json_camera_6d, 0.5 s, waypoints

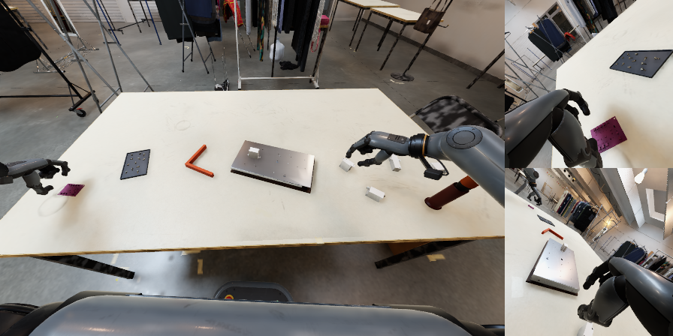R 344 -33 556, -25 42 87, -70 -70 14, 15, tips 16 24 124, 26 69 125, 6 44 75, -13 40 66. L -687 49 595, 0 63 78, 2 78 -63, 27, tips 18 -17 107, 27 -76 109, 6 -44 75, -13 -40 67. Base. Camera 537, 0 -64 -77
{"right": {"position": [0.344, -0.033, 0.556], "rotation": [-0.670, 0.571, -0.474, -0.697, -0.703, 0.138], "gripper": 0.015, "thumb": [0.016, 0.024, 0.124], "index": [0.026, 0.069, 0.125], "middle": [0.006, 0.044, 0.075], "ring": [-0.013, 0.040, 0.066]}, "left": {"position": [-0.687, 0.049, 0.595], "rotation": [1.000, -0.015, 0.013, 0.020, 0.780, -0.625], "gripper": 0.027, "thumb": [0.018, -0.017, 0.107], "index": [0.027, -0.076, 0.109], "middle": [0.006, -0.044, 0.075], "ring": [-0.013, -0.040, 0.067]}, "base": [0.000, 0.000, 0.000]}

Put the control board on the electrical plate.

{"right": {"position": [0.344, -0.033, 0.556], "rotation": [-0.670, 0.571, -0.474, -0.697, -0.703, 0.138], "gripper": 0.016, "thumb": [0.016, 0.024, 0.124], "index": [0.025, 0.069, 0.125], "middle": [0.006, 0.044, 0.074], "ring": [-0.013, 0.040, 0.066]}, "left": {"position": [-0.684, 0.078, 0.629], "rotation": [1.000, -0.022, 0.018, 0.028, 0.785, -0.618], "gripper": 0.027, "thumb": [0.018, -0.017, 0.107], "index": [0.027, -0.076, 0.109], "middle": [0.006, -0.044, 0.075], "ring": [-0.013, -0.041, 0.067]}, "base": [0.000, 0.000, 0.000]}
